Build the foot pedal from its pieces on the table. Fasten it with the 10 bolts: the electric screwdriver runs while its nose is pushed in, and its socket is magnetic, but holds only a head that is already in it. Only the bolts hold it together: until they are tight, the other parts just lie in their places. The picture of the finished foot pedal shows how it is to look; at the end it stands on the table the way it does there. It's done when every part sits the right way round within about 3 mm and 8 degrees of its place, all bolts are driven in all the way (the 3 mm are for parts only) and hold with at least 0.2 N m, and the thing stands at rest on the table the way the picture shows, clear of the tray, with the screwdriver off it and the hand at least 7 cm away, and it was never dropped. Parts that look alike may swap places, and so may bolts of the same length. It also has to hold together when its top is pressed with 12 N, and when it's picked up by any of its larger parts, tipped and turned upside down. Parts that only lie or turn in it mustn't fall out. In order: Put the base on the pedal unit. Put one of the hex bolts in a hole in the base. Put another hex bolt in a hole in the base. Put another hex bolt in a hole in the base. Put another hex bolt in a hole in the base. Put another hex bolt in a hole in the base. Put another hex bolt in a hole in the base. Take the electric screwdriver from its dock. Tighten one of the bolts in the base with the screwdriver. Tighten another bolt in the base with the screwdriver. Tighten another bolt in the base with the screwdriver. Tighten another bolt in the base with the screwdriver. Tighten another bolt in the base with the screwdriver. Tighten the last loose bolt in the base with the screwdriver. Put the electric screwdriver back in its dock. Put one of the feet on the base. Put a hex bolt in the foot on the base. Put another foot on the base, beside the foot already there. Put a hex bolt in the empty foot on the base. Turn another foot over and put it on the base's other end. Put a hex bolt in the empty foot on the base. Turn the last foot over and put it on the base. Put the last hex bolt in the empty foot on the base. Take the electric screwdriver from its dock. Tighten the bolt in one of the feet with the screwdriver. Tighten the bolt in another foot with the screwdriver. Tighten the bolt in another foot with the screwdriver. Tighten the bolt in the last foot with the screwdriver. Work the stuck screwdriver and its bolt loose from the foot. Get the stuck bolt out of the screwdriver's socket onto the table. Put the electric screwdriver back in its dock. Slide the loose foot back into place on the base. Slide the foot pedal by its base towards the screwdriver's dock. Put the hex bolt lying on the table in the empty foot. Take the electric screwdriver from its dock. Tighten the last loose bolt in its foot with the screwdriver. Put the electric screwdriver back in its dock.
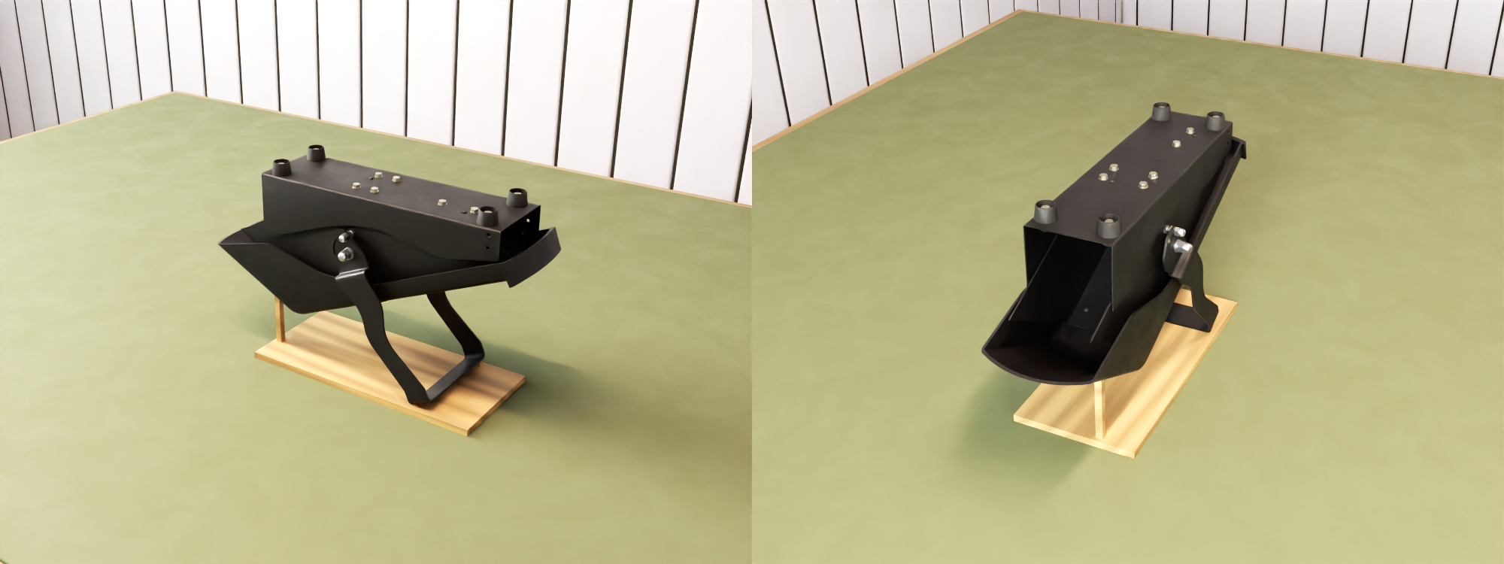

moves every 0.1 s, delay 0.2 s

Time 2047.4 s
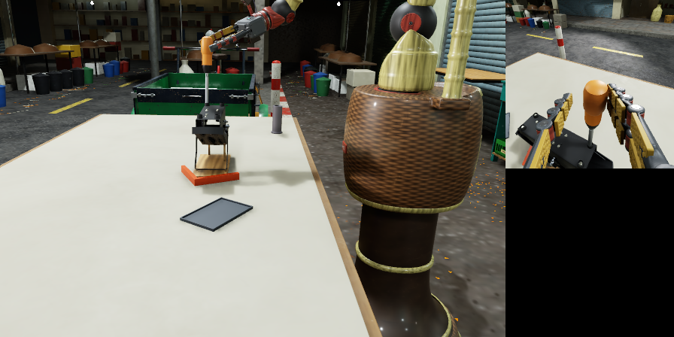C518 R468510581419540458453497588056e581400586

hold
hold
hold
hold
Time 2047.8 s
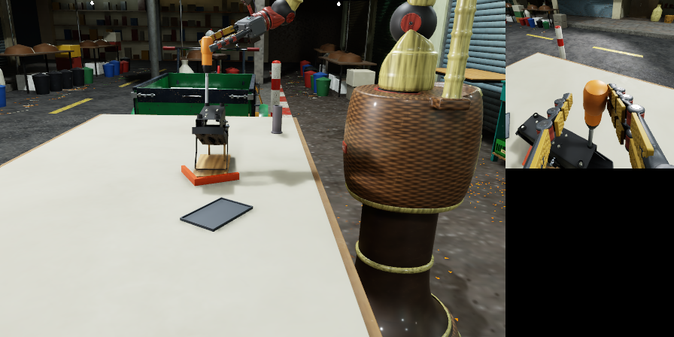C518 R468510581418540458453497588056e581400586

hold
hold
hold
hold
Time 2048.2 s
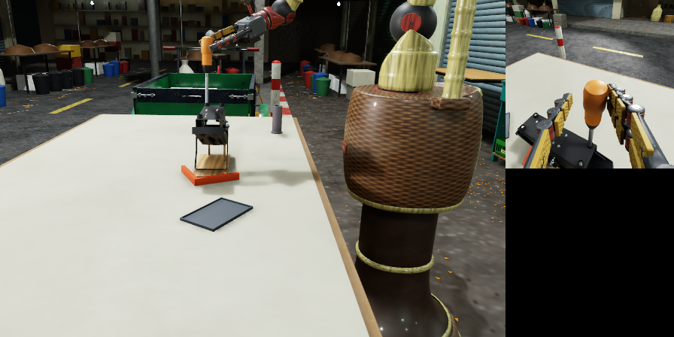C518 R468510581419540458453497588056e581400586

hold
hold
hold
hold
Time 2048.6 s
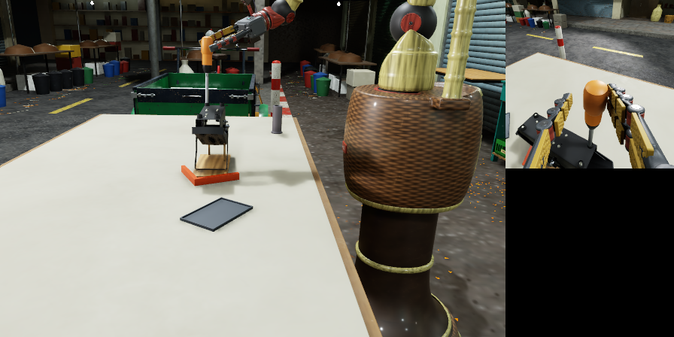C518 R468510581419540458453497588056e581400586

hold
hold
hold
hold
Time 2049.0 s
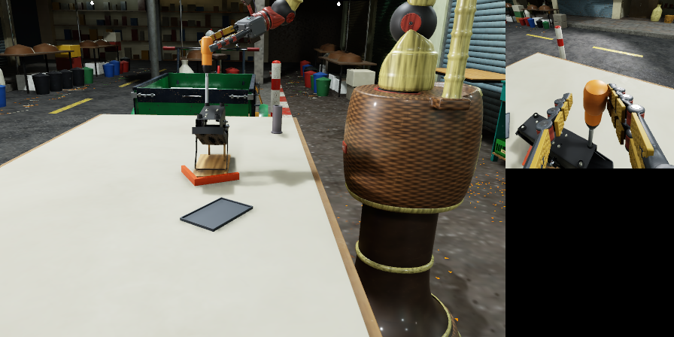C518 R468510581418540458453497588056e581400586

hold
hold
hold
hold
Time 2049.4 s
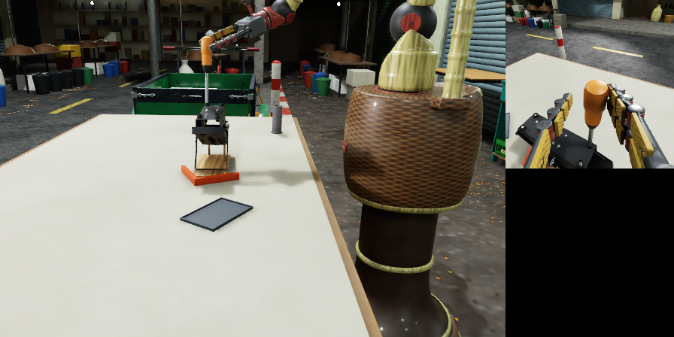C518 R468510581418540458453497588056e581400586

hold
hold
hold
hold
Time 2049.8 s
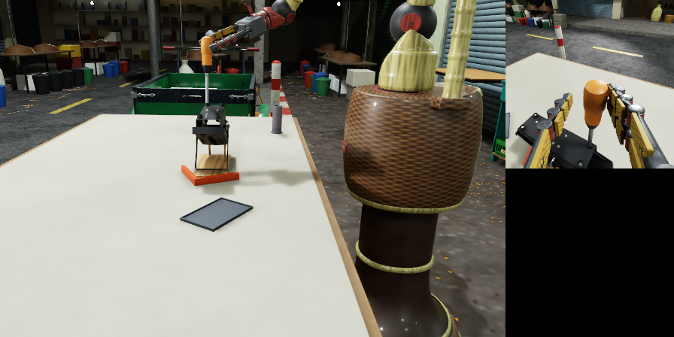C518 R468510581418540458453497588056e581400586

hold
hold
hold
hold
